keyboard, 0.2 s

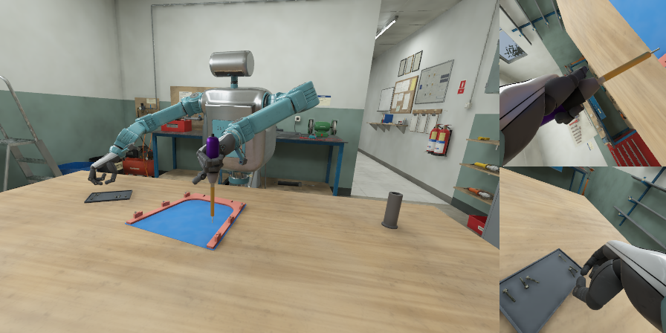R -578 320 874, 15 96 -25, -83 -1 -56, 0, tips 17 37 106, 18 57 108, 6 43 74. L -76 150 528, 25 36 -90, 97 -4 25, 0, tips 65 -96 79, 21 -30 74, 5 -27 62. Base. Camera 353, 1 24 97, 100 -4 0

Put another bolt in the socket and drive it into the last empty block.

L> d8 f5 s16
